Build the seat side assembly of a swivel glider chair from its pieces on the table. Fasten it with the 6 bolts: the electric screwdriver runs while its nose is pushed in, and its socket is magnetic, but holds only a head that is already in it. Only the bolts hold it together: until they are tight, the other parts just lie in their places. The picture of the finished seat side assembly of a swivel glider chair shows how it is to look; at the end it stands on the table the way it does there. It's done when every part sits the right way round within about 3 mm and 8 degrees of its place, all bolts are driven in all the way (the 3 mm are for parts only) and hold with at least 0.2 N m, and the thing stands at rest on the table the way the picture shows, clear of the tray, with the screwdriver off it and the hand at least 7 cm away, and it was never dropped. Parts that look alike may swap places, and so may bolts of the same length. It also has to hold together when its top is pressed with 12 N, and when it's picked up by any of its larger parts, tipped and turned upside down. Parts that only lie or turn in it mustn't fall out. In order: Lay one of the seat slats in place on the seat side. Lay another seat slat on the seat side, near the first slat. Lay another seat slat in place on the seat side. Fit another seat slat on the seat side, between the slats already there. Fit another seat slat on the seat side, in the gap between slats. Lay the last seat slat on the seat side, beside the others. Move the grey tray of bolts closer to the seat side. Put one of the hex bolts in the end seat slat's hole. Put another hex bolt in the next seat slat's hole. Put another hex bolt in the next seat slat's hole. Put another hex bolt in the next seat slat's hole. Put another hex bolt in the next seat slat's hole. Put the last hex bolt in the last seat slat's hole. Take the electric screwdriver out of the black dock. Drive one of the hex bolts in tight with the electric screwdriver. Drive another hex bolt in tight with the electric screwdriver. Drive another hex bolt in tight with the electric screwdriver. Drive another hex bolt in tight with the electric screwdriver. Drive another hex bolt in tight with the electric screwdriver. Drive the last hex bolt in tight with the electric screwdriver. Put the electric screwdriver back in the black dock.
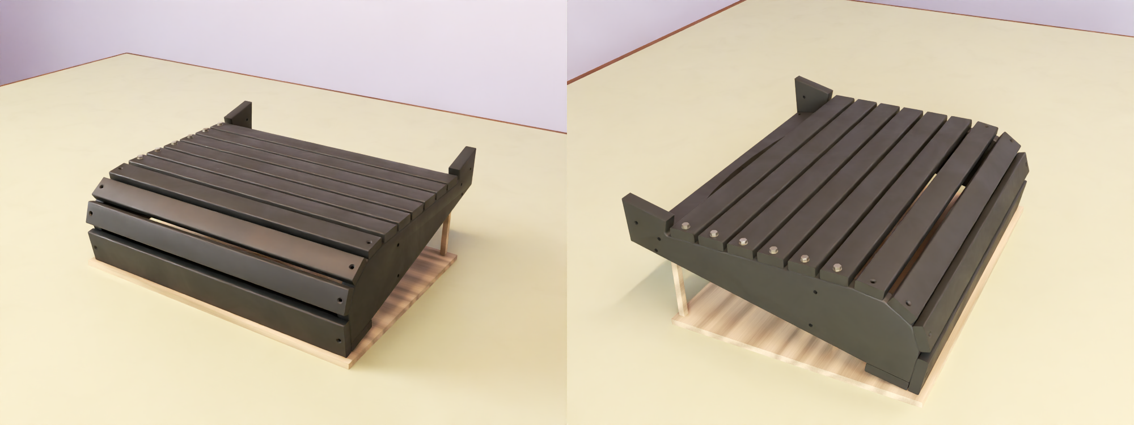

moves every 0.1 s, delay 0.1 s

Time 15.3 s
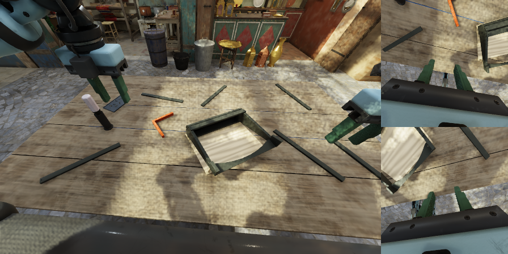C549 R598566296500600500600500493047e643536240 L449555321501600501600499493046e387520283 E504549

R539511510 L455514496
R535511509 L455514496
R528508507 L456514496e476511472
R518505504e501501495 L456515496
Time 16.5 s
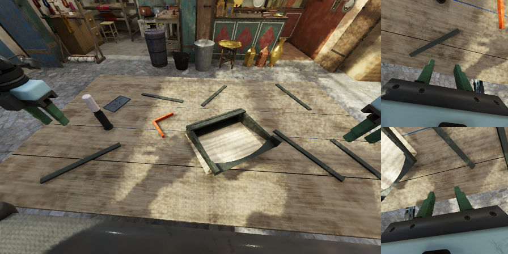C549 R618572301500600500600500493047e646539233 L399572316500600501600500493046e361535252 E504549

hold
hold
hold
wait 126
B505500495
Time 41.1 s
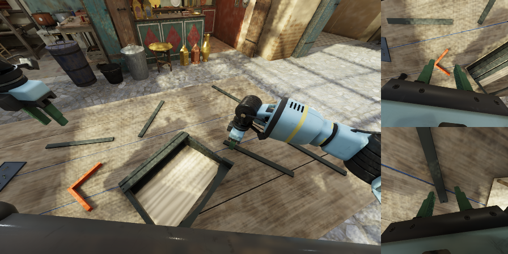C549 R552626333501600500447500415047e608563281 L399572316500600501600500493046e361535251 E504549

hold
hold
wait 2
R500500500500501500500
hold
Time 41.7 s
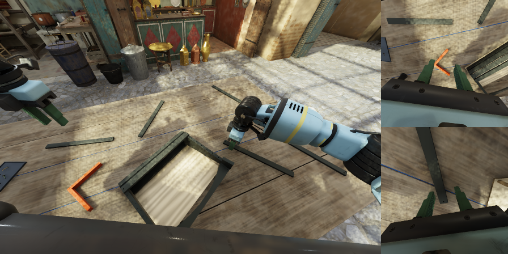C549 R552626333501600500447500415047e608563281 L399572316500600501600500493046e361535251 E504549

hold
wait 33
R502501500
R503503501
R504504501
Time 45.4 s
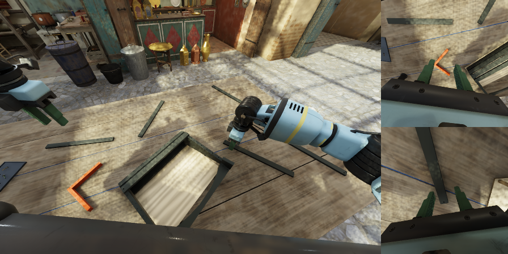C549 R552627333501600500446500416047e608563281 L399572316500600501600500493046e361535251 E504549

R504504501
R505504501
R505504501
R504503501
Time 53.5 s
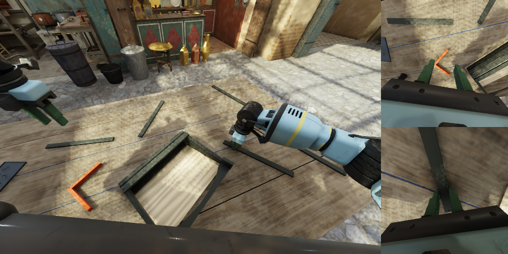C549 R556633334501600500446500416023e609566279 L399572316500600501600500493046e361535251 E504549

R500493500
R500484500
R500475500
R500468500
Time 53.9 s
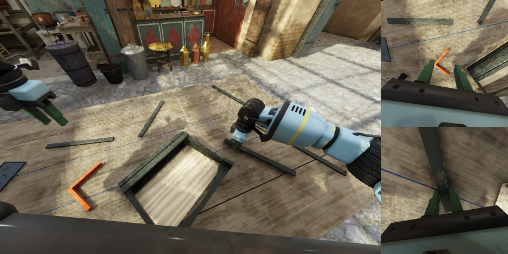C549 R556628333500600500446500416023e610564279 L399572316500600501600500493046e361535251 E504549

R500464500
R500463501
R500463501
R500463500500501500500
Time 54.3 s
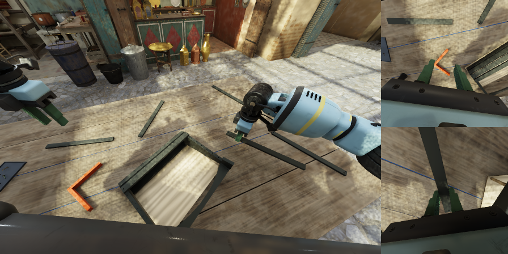C549 R556613334500600500446500416023e611558280 L399572316500600501600500493046e361535251 E504549

R499465498499503500500
R495472494499507500500
R490480490500513500500
R484489485500519500500
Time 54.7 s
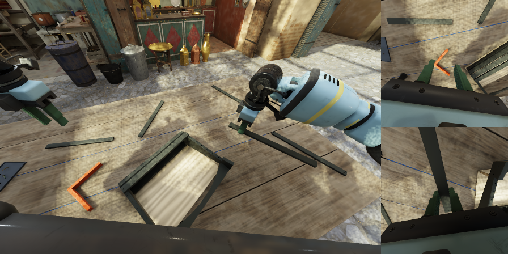C549 R554599332500600500440500420023e611552281 L399572316500600501600500493046e361535251 E504549

R480495482500524500500
R478499479499527499500
R478500479499528500500
R478500479500529500500e494500504
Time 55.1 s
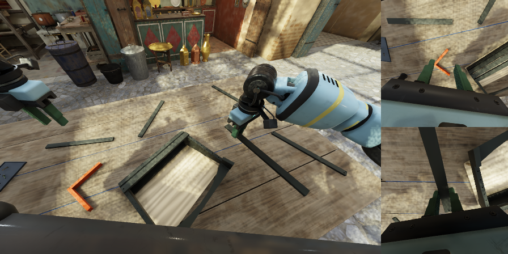C549 R546597324500600500415500447023e610552282 L399572316500600501600500493046e361535251 E504549

R479500478500529500500
R479499478499528500500
R478500479499528500500
R478500479499529500500
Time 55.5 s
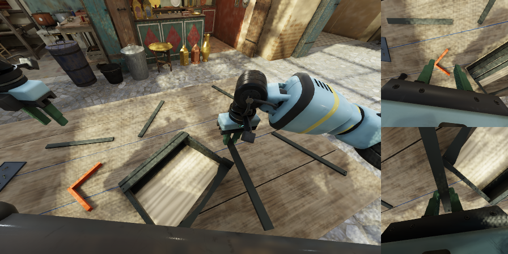C549 R537597315500600500401500487023e607553284 L399572316500600501600500493046e361535251 E504549

R479500479500529500500
R479500479500528500500
R478500479499528500500e485498508
R479501480499528500500e486490508
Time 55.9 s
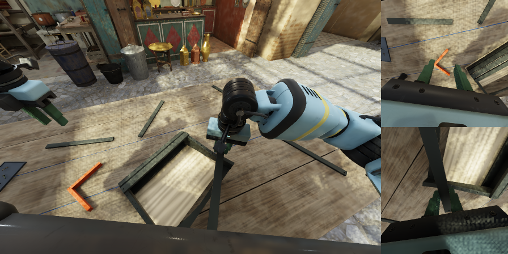C549 R527597306500600500404500529023e602555286 L399572316500600501600500493046e361535251 E504549

R480502481499527500500
R484506484499522500500
R488510488500516500500
R493510493500509500500
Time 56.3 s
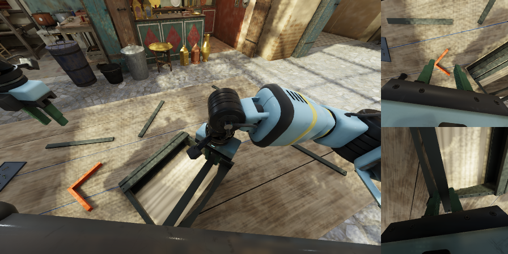C549 R520599299500600500421501561023e596554289 L399572316500600501600500493046e361535251 E504549

R497508496499504500500
R499505499
hold
hold
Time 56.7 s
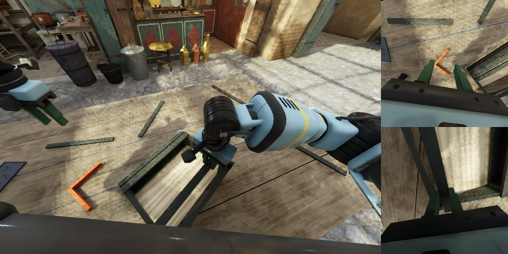C549 R518602297501600499425501566023e594556289 L399572316500600501600500493046e361535251 E504549

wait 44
R501500501
R504500502
R506501503
R507501503
R505504502
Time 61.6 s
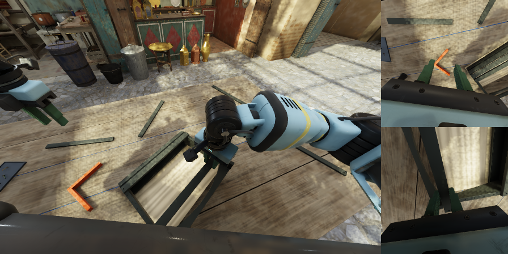C549 R520602298501600499425501566023e596556289 L399572316500600501600500493046e361535251 E504549

R502507501
R500511500
R500512500500500499500
R500510500501500499500
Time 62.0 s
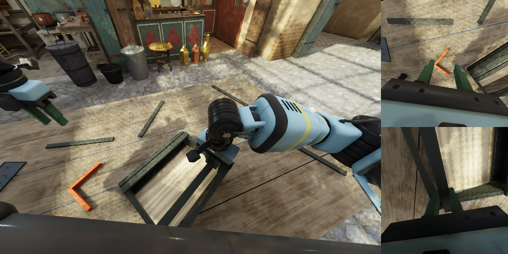C549 R521605298501600499425501566023e597558288 L399572316500600501600500493046e361535251 E504549

R500506500
R500503500501500500500
hold
R500500500500500499500
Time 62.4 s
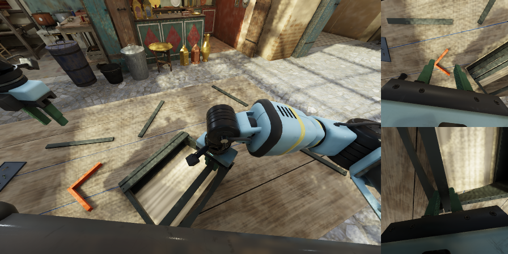C549 R521608299502600501425501566023e596559288 L399572316500600501600500493046e361535251 E504549

hold
R500501500
R500502500500500500500
R501503500
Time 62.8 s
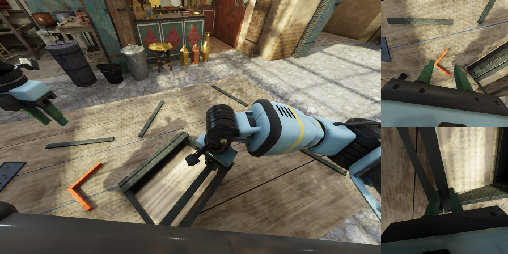C549 R521608298502600500425501566023e596559288 L399572316500600501600500493046e361535251 E504549

R501502500500500501500
R500502500
hold
hold
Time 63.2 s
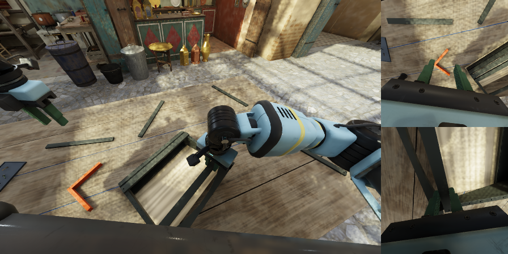C549 R521609298501600500425501566023e597560287 L399572316500600501600500493046e361535251 E504549

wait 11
R500500500500500500515
R500500500500500500506
hold
hold
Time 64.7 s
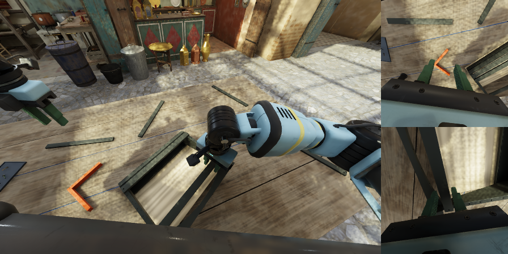C549 R521609298501600499425501566029e597560287 L399572316500600501600500493046e361535251 E504549

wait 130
R500498500
R501494500e500493502
R502489500
R506483501500502500500
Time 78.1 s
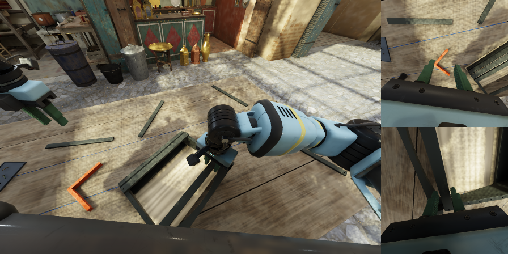C549 R521608298501600500425501566029e597558288 L399572316500600501600500493046e361535251 E504549

R513480501500505500500
R524484502500509500500
R536490503500513499517
R546495504500516500500
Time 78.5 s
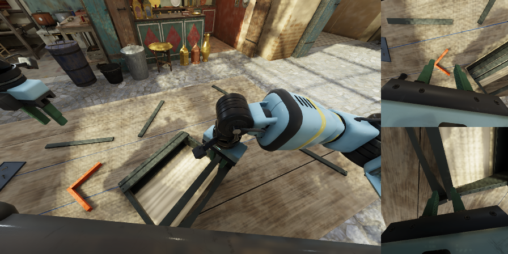C549 R527601299501600500429501571029e602554286 L399571316500600501600500493046e361535251 E504549

R551498505500518500500
R552499505500519500500
R552500505500519500500e537494467
R552500505500519500500
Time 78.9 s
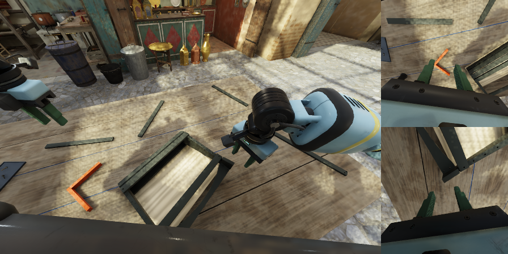C549 R548599301501600500450501587046e619553274 L399571316500600501600500493046e361535251 E504549

R553500505500519499500
R553500505500519499500
R553500504500519500500
R553501504500519500500
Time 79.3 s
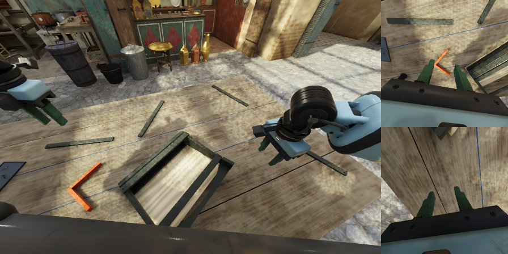C549 R570599303501600500477501597046e633551259 L399571316500600501600500493046e361535251 E504549

R552501505500519500500e517492468
R552500505500518500500
R552500504500518499500
R552501504500519499500
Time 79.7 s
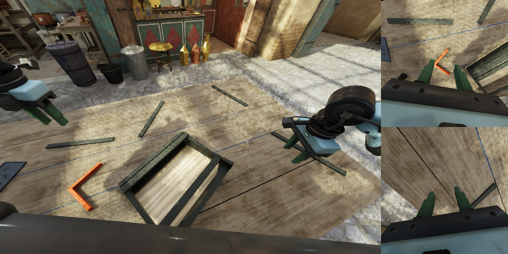C549 R593600305500600500504500600046e641549245 L399572316500600501600500493046e361536251 E504549

R553500505501519500500
R553500505501519500500
R553500505500519500500
R552500506500519500500
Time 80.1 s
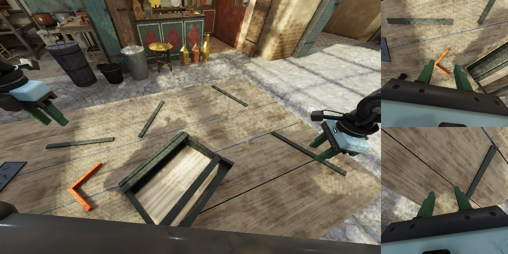C549 R616600307500600500532500595046e645548236 L399572316500600501600500493046e361536251 E504549

R552500506500519499500
R552500505500519499500
R548503505500517499500
R540509504500514500500
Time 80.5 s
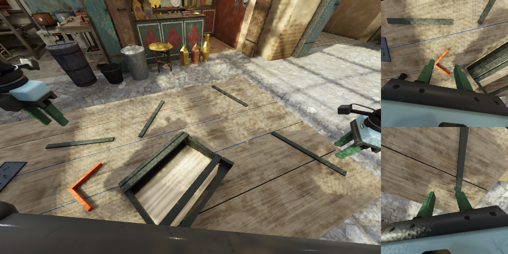C549 R638600309500600499558501582046e645547233 L399572316500600501600500493046e361536251 E504549

R530516503500511500500
R518524502501507499500e499502502
R508531501
R502535500
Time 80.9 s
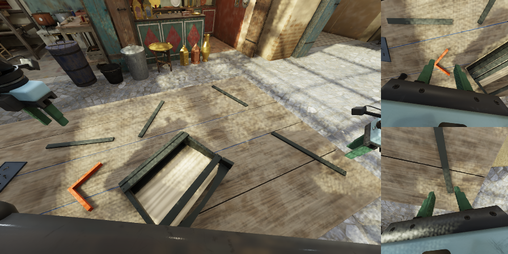C549 R652607311500600500571501571046e645549234 L399572316500600501600500493046e361536251 E504549

R500536499
R500531500500500500500
R500526500
R500518501
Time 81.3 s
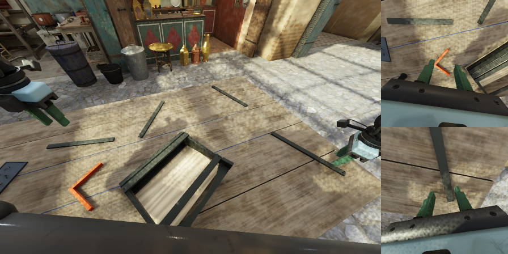C549 R652622311500600500571500571046e644553236 L399573317500600501600500493046e361536251 E504549

R500510501
R500504500
hold
hold
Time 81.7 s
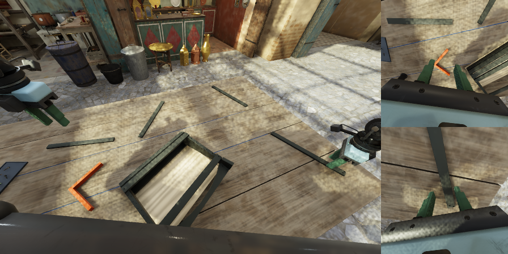C549 R652628311500600500571500571046e643555237 L399573317500600501600500493046e361536251 E504549

R500500500
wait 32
R500501501500500500494
R501502503
R501505505500501500500
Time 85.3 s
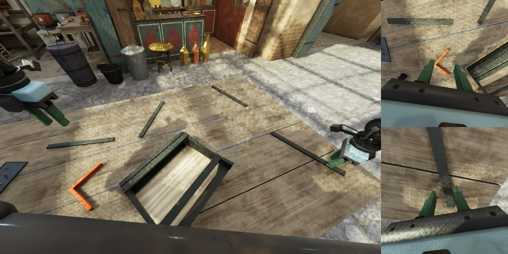C549 R652628311500600500571500571040e643555237 L399573317500600501600500493046e361536251 E504549

R501508506
R500510505
R500510502
R500509500
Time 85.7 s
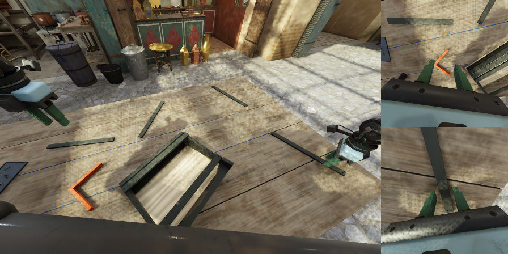C549 R653631313500600500571500570040e642556239 L399573317500600501600500493046e361536251 E504549

R500507500
R500505500
hold
hold
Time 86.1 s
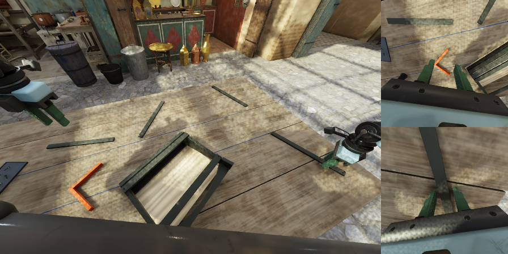C549 R653634313500600500571500570040e642558240 L399573317500600501600500493046e361536251 E504549

R500500500500500500460
hold
hold
hold
hold
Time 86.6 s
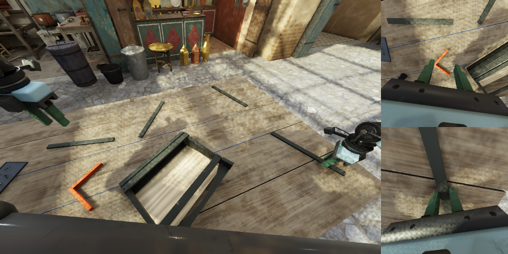C549 R653634313500600500571500570023e642558240 L399573317500600501600500493046e361536251 E504549

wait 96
R500498500
R501494500
R501486501 L503499500500499499494
R500477501 L508498500500496498500
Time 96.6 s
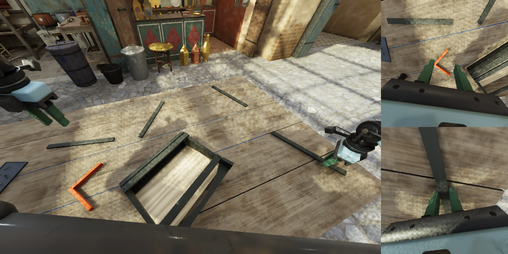C549 R653632313500600500571500570023e642557240 L399573317500600501600500493046e361536251 E504549

R500469500 L517497500499492496500
R500464500 L529495500499486493500
R500462500 L541492501498481491500
R499461500 L549489502497478489500
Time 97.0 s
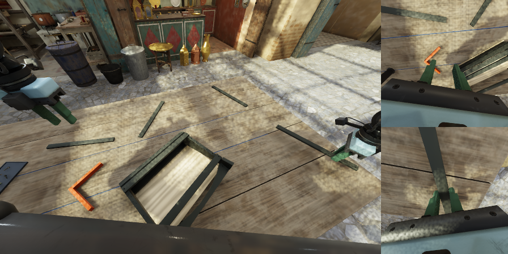C549 R653619314500600500571500570023e643553238 L408571317508600500599492509040e362535254 E504549

R498462500500501501500 L553487502495476488500
R495464499500501503500 L553487501494475487500e511491518
R486470498500500507500 L554487501493475487500
R472479497501501512500 L554488501492476488500
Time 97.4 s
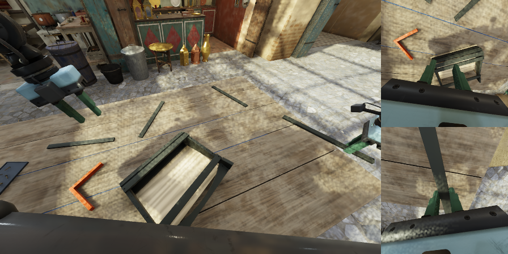C549 R651604314497600500572502569023e644550237 L431567318525597499587478544040e366534262 E504549

R459489495501501518500 L554489502491477488500
R449492494501502522500 L553488502490477488500e514493518
R443494493501502525500 L553487502489477488500
R441495494501502527500 L553486502488477488500
